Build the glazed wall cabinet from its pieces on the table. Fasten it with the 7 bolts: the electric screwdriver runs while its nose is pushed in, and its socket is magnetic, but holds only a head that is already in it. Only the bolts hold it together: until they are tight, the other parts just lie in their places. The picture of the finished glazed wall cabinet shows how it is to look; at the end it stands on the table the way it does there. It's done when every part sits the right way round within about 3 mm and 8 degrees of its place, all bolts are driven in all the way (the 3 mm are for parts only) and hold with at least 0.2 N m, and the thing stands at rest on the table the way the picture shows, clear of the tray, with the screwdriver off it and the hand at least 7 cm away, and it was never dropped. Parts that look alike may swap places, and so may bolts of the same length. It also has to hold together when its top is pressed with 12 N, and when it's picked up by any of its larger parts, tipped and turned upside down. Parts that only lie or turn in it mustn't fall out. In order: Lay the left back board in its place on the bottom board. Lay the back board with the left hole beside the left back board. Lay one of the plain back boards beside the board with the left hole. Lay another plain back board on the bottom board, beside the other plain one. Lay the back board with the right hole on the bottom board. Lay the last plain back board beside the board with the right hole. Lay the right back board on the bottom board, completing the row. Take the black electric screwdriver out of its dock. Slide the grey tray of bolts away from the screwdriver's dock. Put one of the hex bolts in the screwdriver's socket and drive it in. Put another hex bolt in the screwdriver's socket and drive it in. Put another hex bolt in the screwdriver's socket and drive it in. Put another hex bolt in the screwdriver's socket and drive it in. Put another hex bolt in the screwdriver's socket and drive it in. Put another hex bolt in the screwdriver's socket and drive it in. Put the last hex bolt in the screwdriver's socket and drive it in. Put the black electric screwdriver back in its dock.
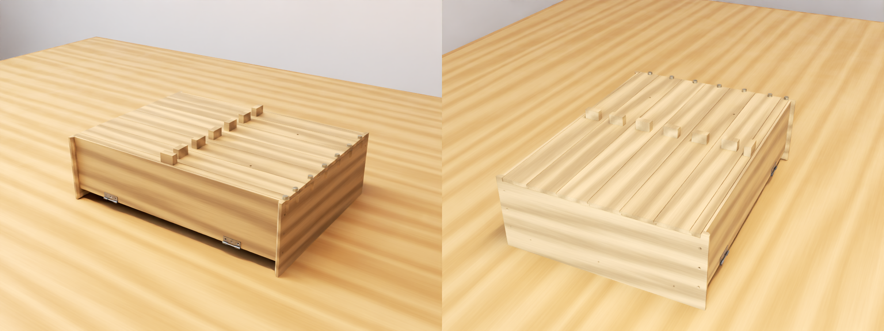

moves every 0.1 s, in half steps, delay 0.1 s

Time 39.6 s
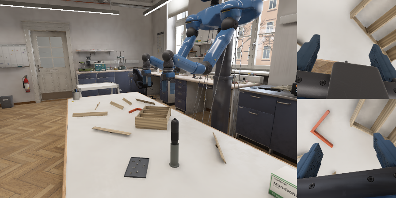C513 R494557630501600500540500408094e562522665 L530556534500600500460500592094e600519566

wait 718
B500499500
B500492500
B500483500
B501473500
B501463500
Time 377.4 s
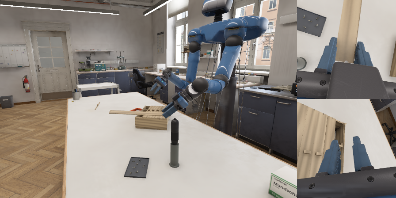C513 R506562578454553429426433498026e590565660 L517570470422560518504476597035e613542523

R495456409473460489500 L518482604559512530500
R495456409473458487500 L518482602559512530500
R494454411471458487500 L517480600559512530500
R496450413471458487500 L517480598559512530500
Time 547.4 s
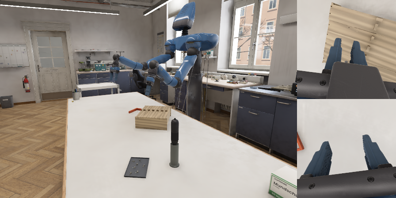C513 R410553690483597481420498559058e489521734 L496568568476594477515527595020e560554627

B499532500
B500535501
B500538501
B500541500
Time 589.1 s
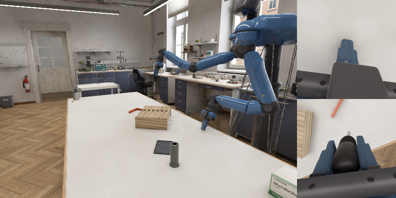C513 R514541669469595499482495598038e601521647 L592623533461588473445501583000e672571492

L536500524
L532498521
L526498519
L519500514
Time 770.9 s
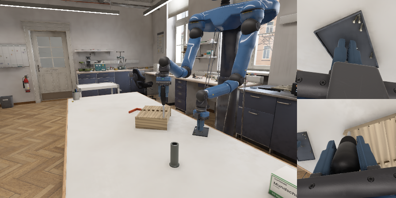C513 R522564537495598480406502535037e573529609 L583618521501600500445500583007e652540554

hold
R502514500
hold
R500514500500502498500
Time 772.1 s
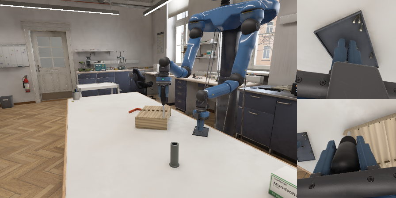C513 R522564537495598480407502536037e573529609 L583618521501600500445500583007e652540554

hold
R500514500
hold
hold
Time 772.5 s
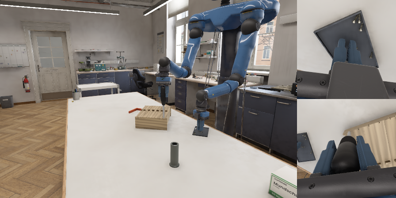C513 R522564537495598480407502537037e573529609 L583618521501600500445500583007e652540554

R502514500
hold
R500516500500502498500
hold
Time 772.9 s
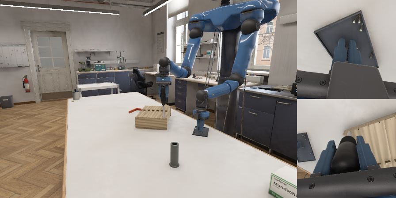C513 R522564537495598480407502537037e573529609 L583618521501600500445500583007e652540554

hold
hold
hold
hold
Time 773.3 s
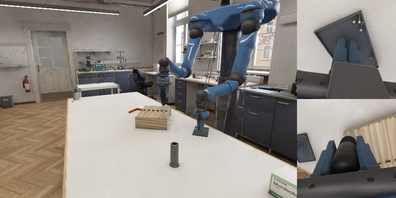C513 R522564537495598480407502538037e573529609 L583618521501600500445500583007e652540554

hold
hold
R502514500500502498500
hold
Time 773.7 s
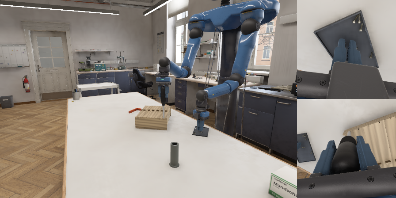C513 R522565537495598480407503538037e573530609 L583618521501600500445500583007e652540554

hold
R500516500
R500518500
R500514500500504498500
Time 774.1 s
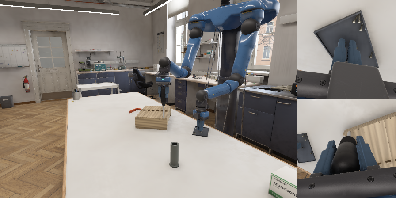C513 R522565537494598480407502537037e573529609 L583618521501600500445500583007e652540554

hold
R500516500
hold
hold
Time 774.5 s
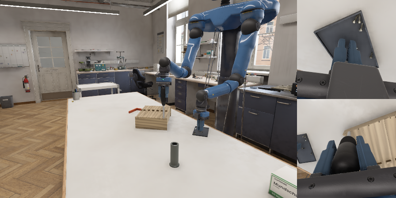C513 R522565537494598481408502539037e573529609 L583618521501600500445500583007e652540554

hold
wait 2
R500514500500502498500
hold
R500516500
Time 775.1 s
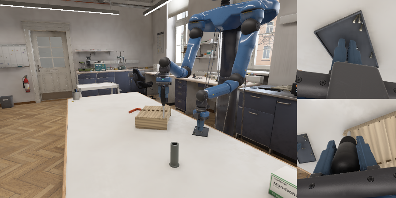C513 R522565537494598481408502540037e573529609 L583618521501600500445500583007e652540554

hold
hold
hold
hold
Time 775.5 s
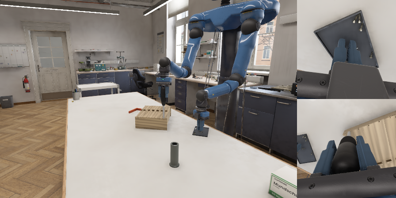C513 R522565537494598481408502540037e573529609 L583618521501600500445500583007e652540554

hold
hold
hold
hold
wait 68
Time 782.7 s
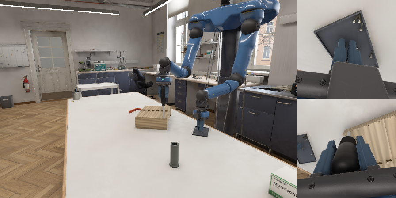C513 R522565537494598481408502540037e573529609 L583618521501600500445500583007e652540554

hold
hold
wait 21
R502514502498500500500
R501508508494500499500 L500510498500498500500
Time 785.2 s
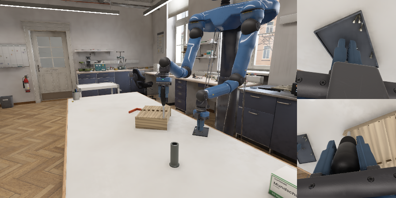C513 R522565537494598481408502540037e573530609 L583618521501600500445500583007e652540554

R502502518488500499500 L500518496500496500500
R503500530478500500500 L500520496500496500500
R506504541472500501500 L500516498
R506506543470500503500 L502514500
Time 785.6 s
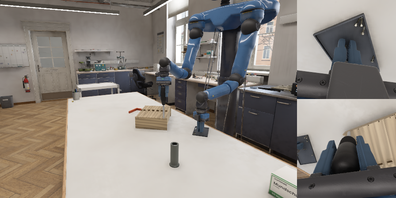C513 R523564542493595468408506539037e578536619 L583622520501600500443500582007e651540554

R506510539472500503500 L502512500
R505508529478500502500 L500508500
R504504518486500501500 L500504500500500500493
R501496506
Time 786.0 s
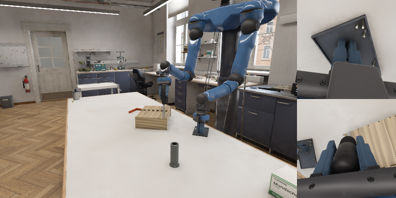C513 R524565550490586450408511538037e586540631 L583624520501600500443500582007e651540554

R502486498498498498500
R502468496500496500500
R507456495496490504500
R524462500491468511500
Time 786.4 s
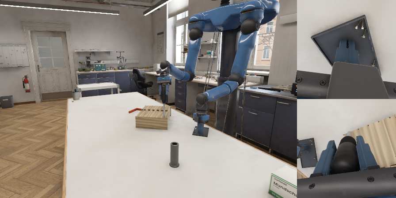C513 R524561549491585449407512535037e585540630 L583624520501600500443500582001e651540554

R540468506488448521500
R551478511488440525500
R557484513488438525500
R562494522488436525500
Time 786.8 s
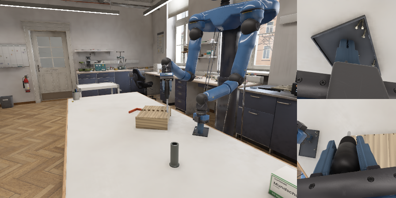C513 R533555551500580440400498497037e589541635 L583624520500600500443500582001e651540554

R566502528486436523500
R571512531484438521500
R573518531484440521500
R562516526487452515500
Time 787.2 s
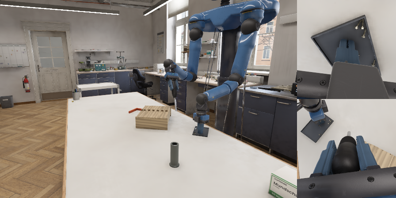C513 R548557557517574435414479453037e598543642 L583624520500600500443500582001e651540554

R545512516489466509500
R523506508493482505500
hold
hold
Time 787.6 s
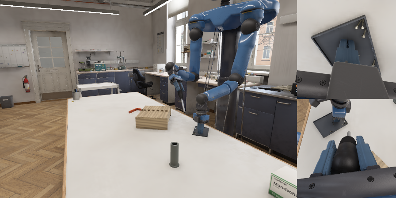C513 R557559560526571435428470438037e601543645 L583624520500600500443500582001e651540554

hold
hold
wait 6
L502494500
L502476500
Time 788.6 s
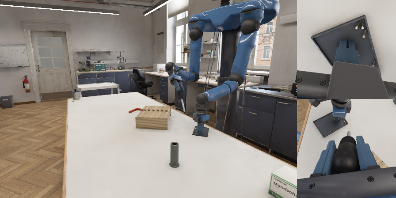C513 R556559560526571435428470438037e601543645 L583623520501600500443500582001e651540554

L496462502504494500500
L489458509512484497500
L482462516521470494500
L476468522529458491500
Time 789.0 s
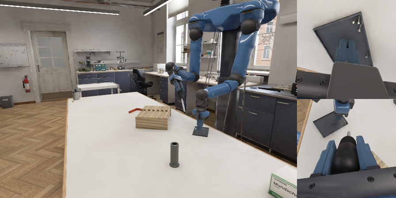C513 R556559560526571435428470438037e601543645 L581615522502600509433495574001e649539552

L469472525535452491500
L467472525537450491500
L467472525537450491500
L467470525537450489500
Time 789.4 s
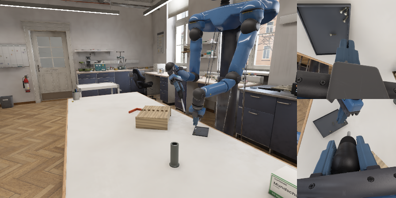C513 R556559560526571435428470438037e601543645 L574609528501593535410485541001e641536546

L465470525537450489500
L464470523537448491500
L462470520535448491500
L462470518535452491500
